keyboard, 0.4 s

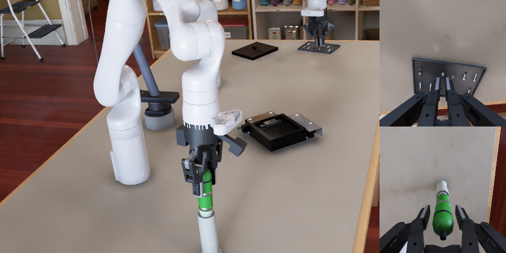R -45 656 1060, -6 100 -3, -50 -5 -86, 50. L 442 812 2307, 6 99 10, -87 0 49, 9. Camera 851, -5 44 90, 99 12 0

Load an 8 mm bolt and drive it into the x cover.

R> f3 x40
